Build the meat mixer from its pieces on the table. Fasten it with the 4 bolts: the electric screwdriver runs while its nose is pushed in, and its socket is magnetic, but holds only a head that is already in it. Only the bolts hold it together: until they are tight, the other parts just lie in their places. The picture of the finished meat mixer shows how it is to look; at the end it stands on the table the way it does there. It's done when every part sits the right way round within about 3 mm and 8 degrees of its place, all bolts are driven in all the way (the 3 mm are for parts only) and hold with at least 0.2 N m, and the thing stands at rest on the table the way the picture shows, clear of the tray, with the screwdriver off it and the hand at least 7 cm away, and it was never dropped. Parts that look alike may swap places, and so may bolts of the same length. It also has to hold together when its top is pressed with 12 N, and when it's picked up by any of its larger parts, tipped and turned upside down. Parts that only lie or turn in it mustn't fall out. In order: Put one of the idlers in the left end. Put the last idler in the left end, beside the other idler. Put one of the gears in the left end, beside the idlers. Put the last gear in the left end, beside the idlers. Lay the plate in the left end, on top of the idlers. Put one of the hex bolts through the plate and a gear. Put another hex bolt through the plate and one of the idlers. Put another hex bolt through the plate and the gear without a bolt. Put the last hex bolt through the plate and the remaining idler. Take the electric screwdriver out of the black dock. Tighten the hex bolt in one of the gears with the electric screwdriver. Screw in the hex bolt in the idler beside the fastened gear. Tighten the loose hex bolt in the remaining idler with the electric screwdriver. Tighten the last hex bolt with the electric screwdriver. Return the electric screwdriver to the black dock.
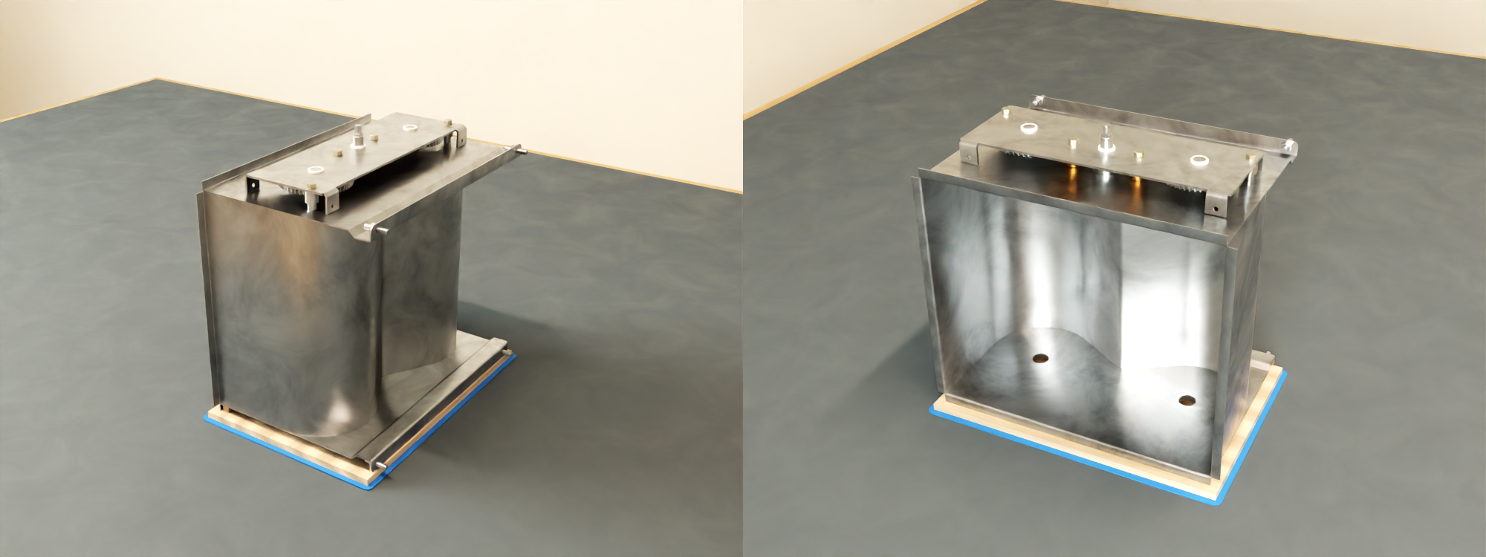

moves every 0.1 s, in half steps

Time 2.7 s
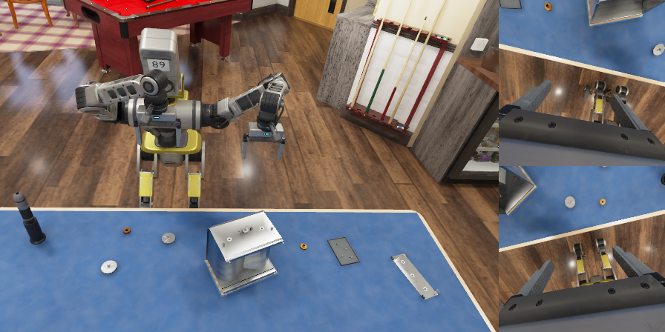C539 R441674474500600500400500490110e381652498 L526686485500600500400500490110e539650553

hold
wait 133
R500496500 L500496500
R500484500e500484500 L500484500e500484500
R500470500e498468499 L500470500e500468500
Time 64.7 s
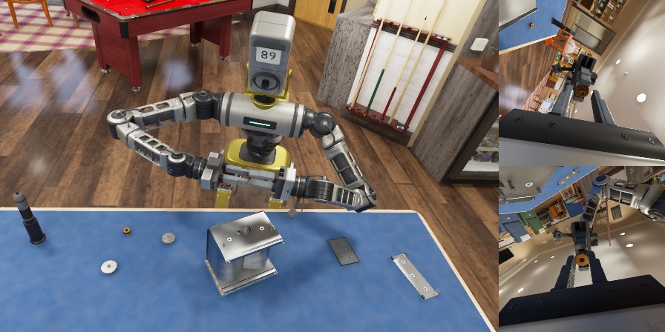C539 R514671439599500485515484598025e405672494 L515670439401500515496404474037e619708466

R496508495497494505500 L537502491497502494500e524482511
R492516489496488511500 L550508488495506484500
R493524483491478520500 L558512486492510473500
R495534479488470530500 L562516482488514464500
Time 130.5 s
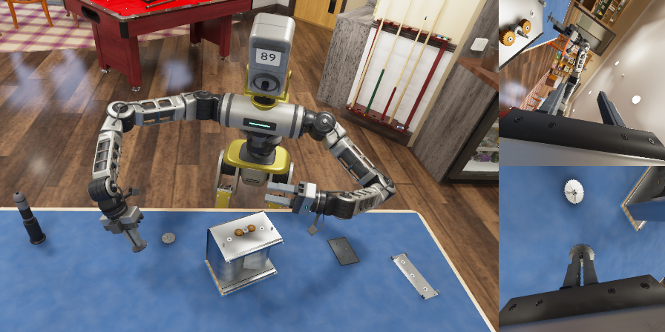C539 R436726415542590487589456490007e405663493 L525670425401500516496404474064e629694463

R592432523476474457500e481504540 L451508507472498505500e475512479
R593430526475478459500 L467506507483500502497
R593430526474480461500 L482502504490500501500
R593430526474480461500
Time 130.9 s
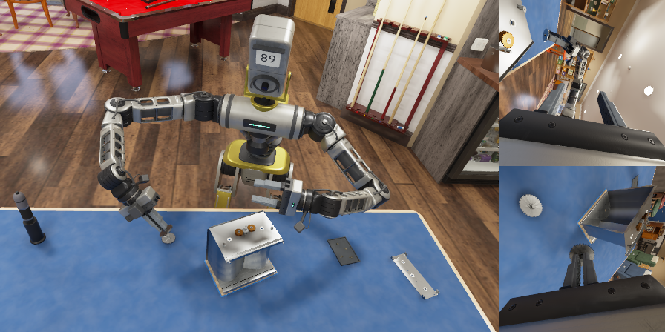C539 R456712421569570481573433515007e401664501 L517671426401500516499401490062e624696460

R592434528473482462500
R589434528473484462500
R588434528472484464500
R588434528473486467500
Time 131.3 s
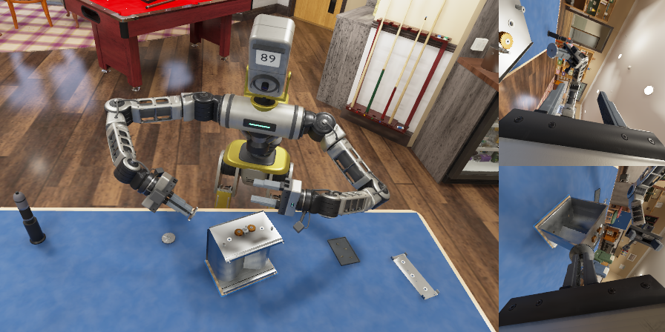C539 R475697427587545479550422537007e400668505 L517672426401500515499401490062e624696460

R587434529474488468500e500508500
R588434530474488468500
R588436530475490470500
R587436529476490473500 L500500500
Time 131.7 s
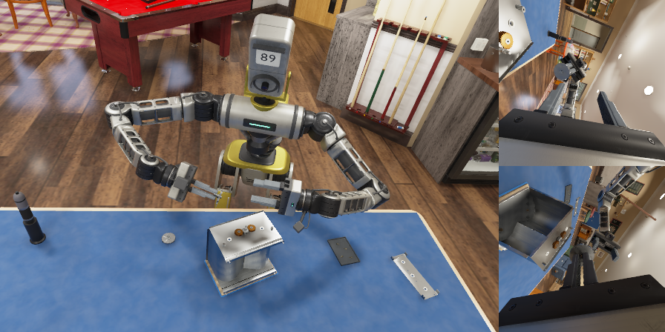C539 R494684433596521480528422556007e401670503 L517672426401500515499401490062e624696460

R580438528477492476500
R573446524480494478500
R557460520485496482500
R540474515491496488500
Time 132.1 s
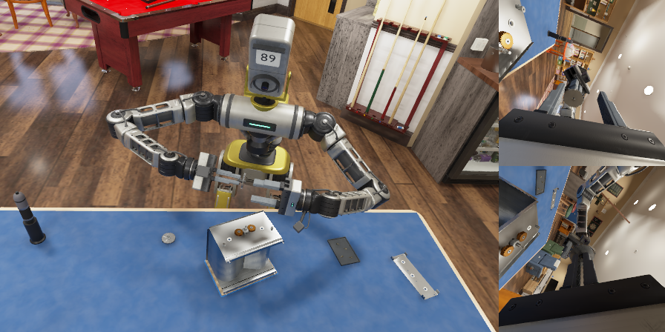C539 R509672438599503483513428568007e403675498 L517672426401500515499401490062e624696460

R521484507495498493500
hold
R502498501
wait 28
L499500502
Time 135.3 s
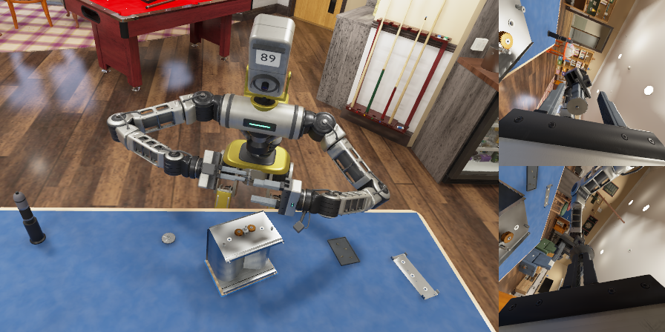C539 R512670439599499484511429570007e404676496 L517672426401500515499401490062e624696460

L498500508
L495498518
L493496530
L491496536
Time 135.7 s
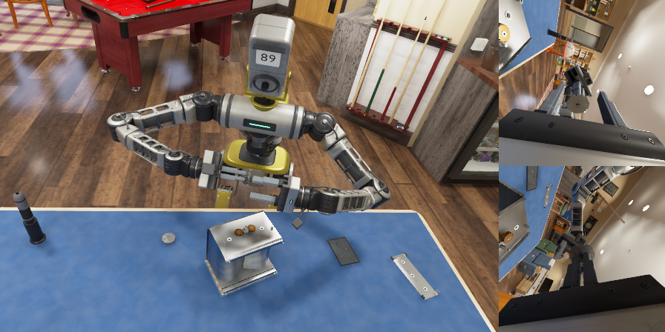C539 R512670439599499484511429570007e404676496 L516671430401500515499401489062e625696461

L491496536501500498500
L492496532
L492496527
L493498521
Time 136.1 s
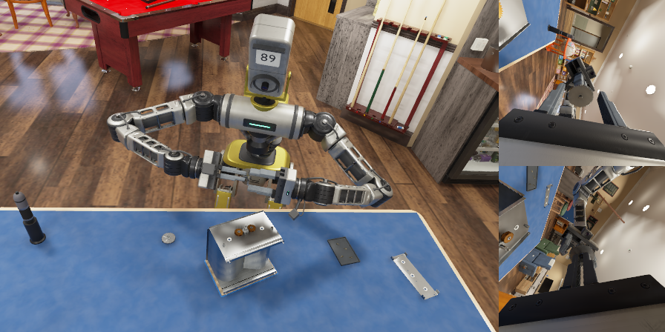C539 R512670439599499484511429570007e404676496 L514670437401500515498401489062e627695462

L495500513
L496500507
hold
hold
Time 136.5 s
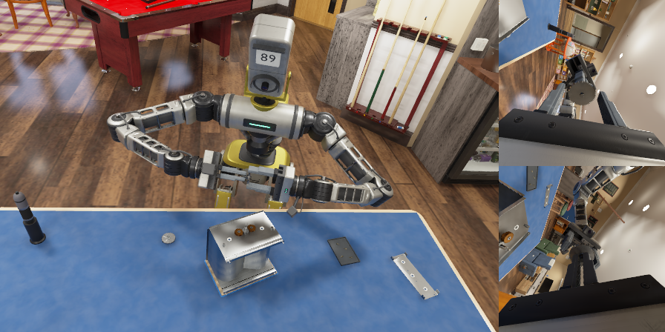C539 R512670439599499484511429570007e404676496 L513670439401500515498401489062e627695462

L500500500500500500460
L500500500500500500460
L500500500500500500460
L502500501500500500490
L502500501500500500490
R500500500 L500500500500500500490
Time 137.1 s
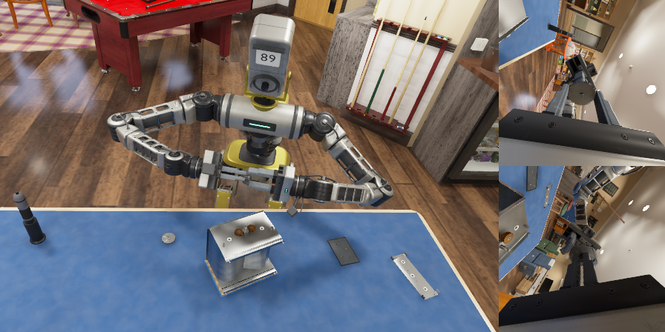C539 R512670439599499484511429570007e404676496 L513670439401500515498401489048e628695462

hold
L500500500
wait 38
R500500500500500500515
hold
hold
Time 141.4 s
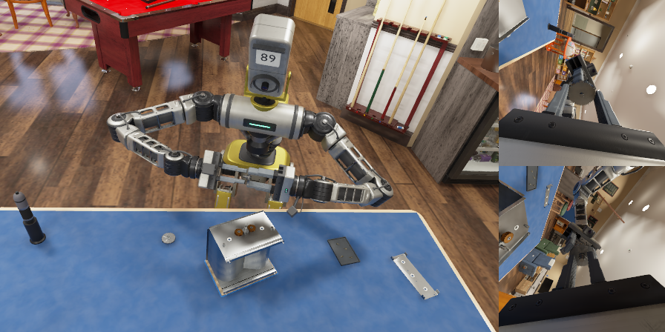C539 R512670439599499484510429570022e404676496 L513670439401500515498401489048e627695462

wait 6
R497500501
R490502501
R477504504499500502500 L501500498
R463512509497498505500 L501504494496504498500
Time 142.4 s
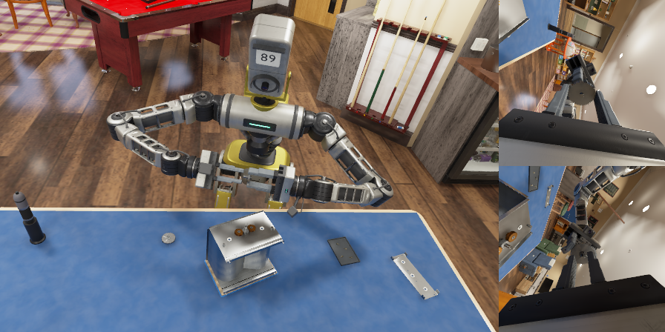C539 R509671440599500484511430570022e403676498 L514670439401501516498401489048e628695462

R446526516492494511500 L499512486493508492500
R434542521486490522500 L495522479486512483500
R429558525482484533500 L490532472479518475500
R427570529478482540500 L486536467473522469500
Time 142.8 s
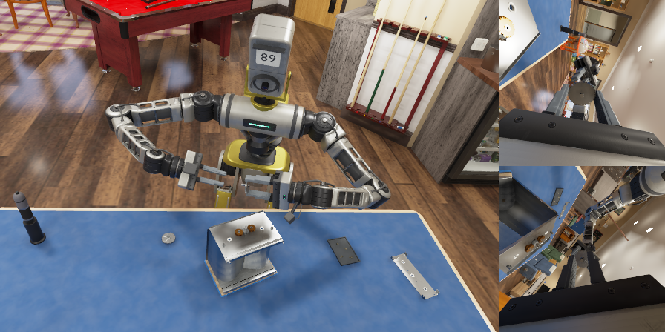C539 R495681445598517492517440579022e400674507 L512676434405516525484401502048e623693457

R429578530477480547500e489478533 L483538468470524463500
R431582530479480550500 L483538473468524459500
R432582529481480551500 L484538471469524458500
R432586529483480552500 L486538472471522457500
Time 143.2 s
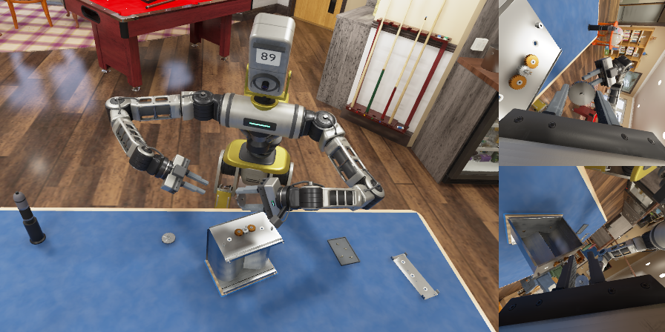C539 R480698451586550500523461589022e398670514 L509684427420549534459414529048e611684447

R433586527485480553500 L486534472470520454500
R434584528487482552500 L488534473470518454500
R433584527489484553500 L489534471470516454500
R431584526490484556500 L490534472470514454500
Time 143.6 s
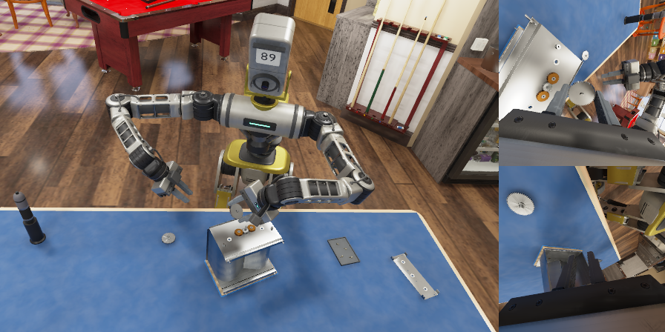C539 R466717457561580504523478595022e397669517 L506691421447579529439440552048e597672440

R434582525490486556500 L490530472469512453500
R435582523493488555500 L493530471470510451500
R436584522493488555500 L493530471470508451500
R439580519493490553500 L494530474472506455500
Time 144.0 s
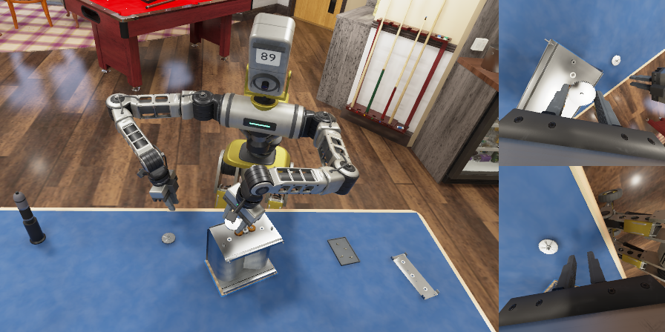C539 R452735462524597503519493598022e397670518 L504698415480597512428477566048e581662438

R447570517495492547500e501506489 L495528477476504461500
R460558515496494537500 L496524482481502472500
R475540509496496523500 L496520486487500482500
R485524506499498511500 L498514492493500492500
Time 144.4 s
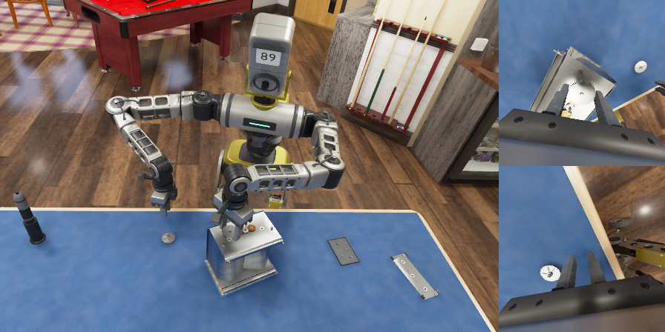C539 R444745465501600501516499599022e397672516 L504703412499600501427499568048e570658439

L498506499497500496500
R498502499499500502500
hold
hold
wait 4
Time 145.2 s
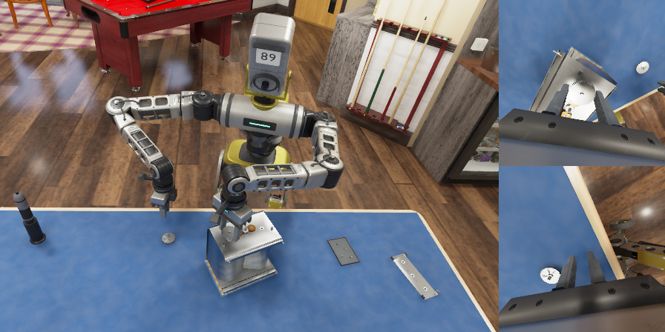C539 R444746464500600500516500599022e397672516 L503704412500600500427500568048e570658439

hold
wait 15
L501504498505500496500
L501510498510500490500
L501514498511500488500
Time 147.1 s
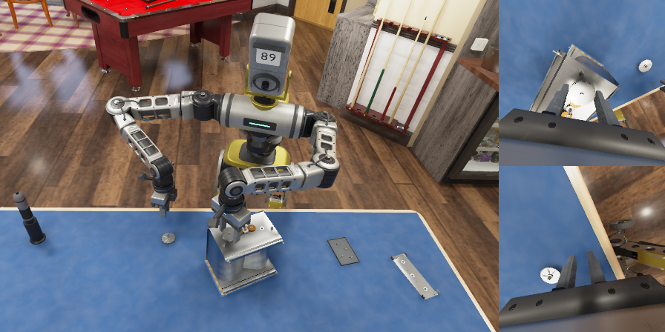C539 R444746464500600500516500599022e397672516 L504705411505600505427500568048e567658439

L502512501508500489500
L502508501
L500506500
L499504497500500500500
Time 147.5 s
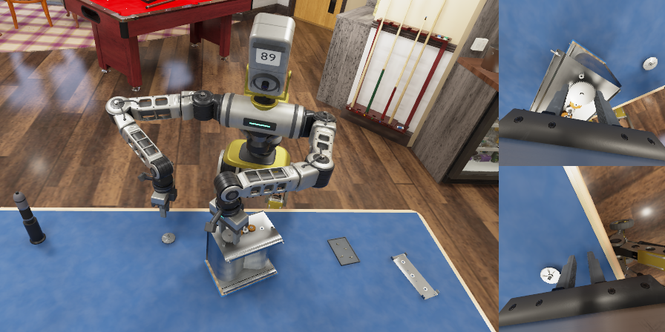C539 R444746464500600500516500599022e397672516 L504707412508599507427501568048e563659440

hold
L499504497
hold
L499504497
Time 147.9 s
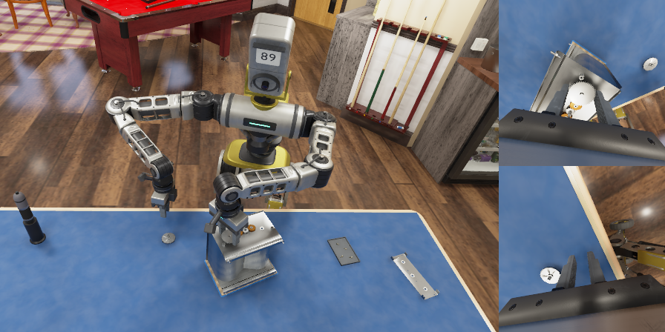C539 R444746464500600500516500599022e397672516 L504707411509599508427501568048e563659440

hold
L498500499
L498502499
hold
L498502499499500502500
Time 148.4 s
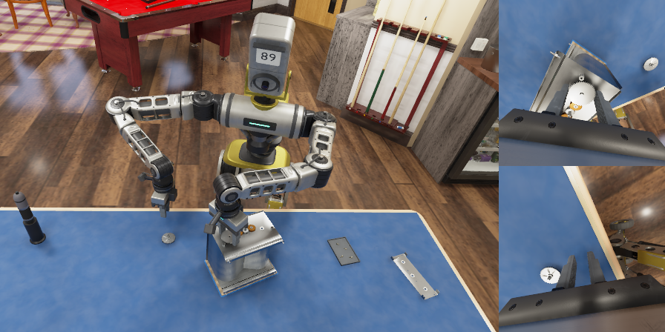C539 R444746464500600500516500599022e397672516 L504707411509599508427501568048e562659440

L498502499498500504500
L498502499496500503500
L500502500496500503500
L500502500498500504500
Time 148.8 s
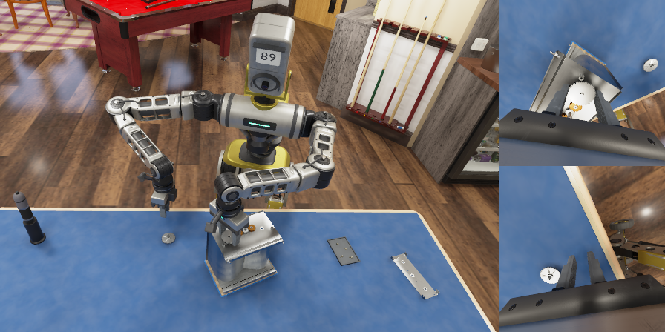C539 R444746464500600500516500599022e397672516 L504708411507600506427501568048e564659440

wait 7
L498502499
hold
L498504499499502502500
L498506499
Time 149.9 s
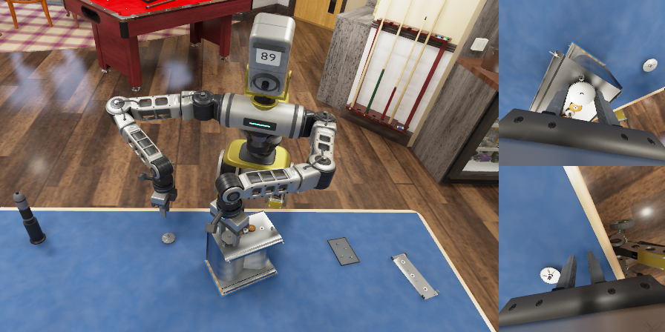C539 R444746464500600500516500599022e397672516 L504708411506600506427501569048e565660440

hold
L498504499500498500500
hold
L498504499500498500500
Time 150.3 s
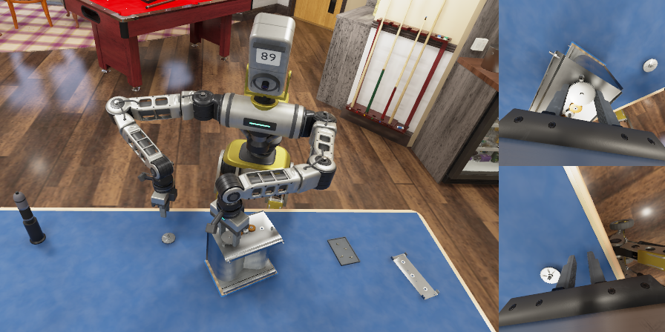C539 R444746464500600500516500599022e397672516 L504709411506600506427501568048e565660440

L498504499500496500500
hold
L498504499499500502500
hold
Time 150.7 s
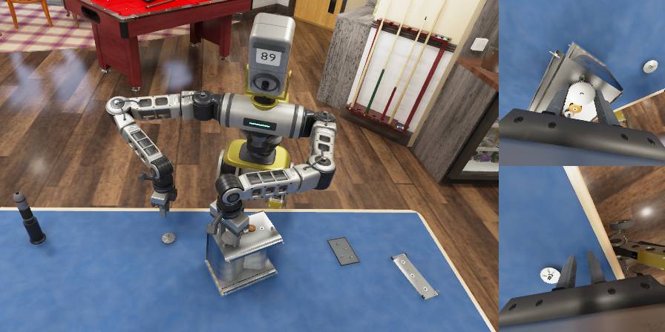C539 R444746464500600500516500599022e397672516 L504709411506600506426501567048e565660440

L498504499497502501500
L498504499496502503500
L500504500497502505500
L500504500496500507500
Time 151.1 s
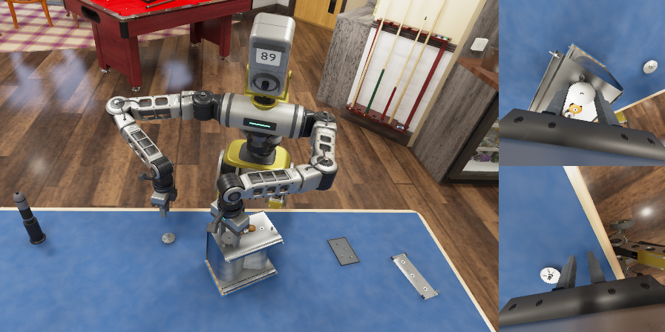C539 R444746464500600500516500599022e397672516 L504709411504600504427501568048e567660439

L500504500494500506500
L500504500494500506500
L500504500497500505500
L500506500498500504500
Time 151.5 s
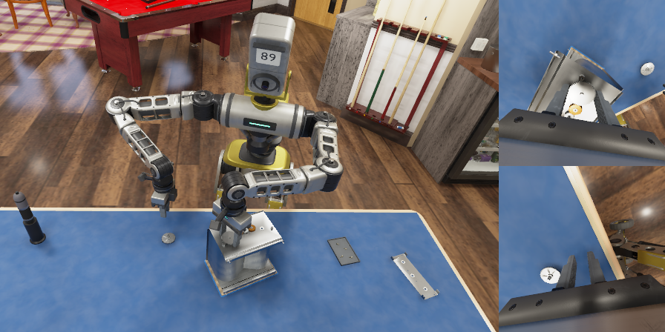C539 R444746464500600500516500599022e397672516 L504709411500600500427500568048e570661439

hold
hold
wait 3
L500506500500500500514
L500506500500500500508
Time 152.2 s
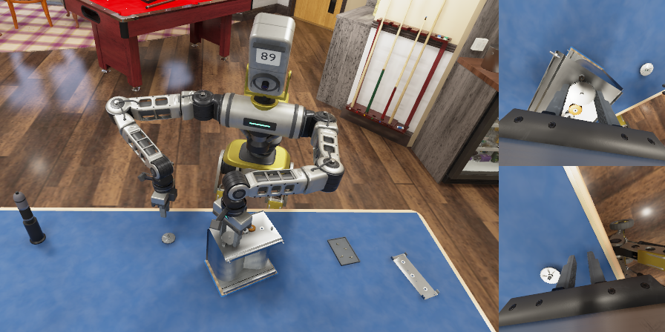C539 R444746465500600500516500599022e397672516 L504709411499600500427500568059e571661438

hold
hold
hold
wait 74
R503500495
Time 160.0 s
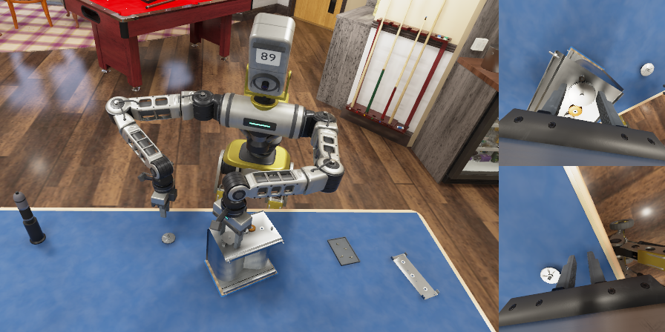C539 R444746464500600500516500599022e397672516 L504710411499600500427500568056e571661438

R506500485
R510500469
R514500453
R518502442
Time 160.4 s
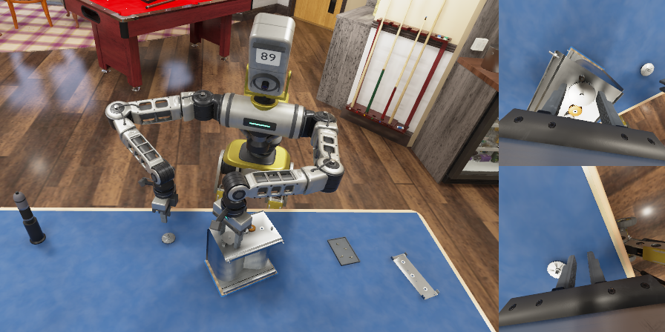C539 R446746457500600500516500599022e399674510 L504710411499600500427500568056e571661438

R521502436e521504436
R520504438 Le499494502
R518504446e521504450
R513510459
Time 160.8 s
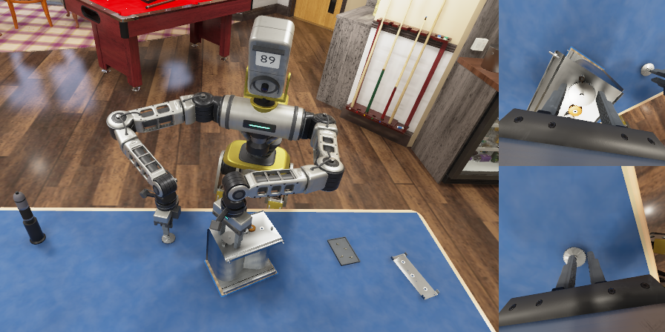C539 R450747445500600500516500599022e403675498 L504710411499600500427500568056e571660439

R509514471
R503518486
R501512494
R501506498
